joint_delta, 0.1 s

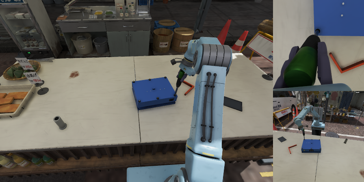R joints 15 49 -4 67 -8 92 18, 647 -125 250, -12 32 -94, 94 34 -1, 30. Torso joints 553. Base. Camera 20 180 782, 69 -4 -72, -6 -100 0

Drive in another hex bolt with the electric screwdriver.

R500503499506501491501470 B500500500
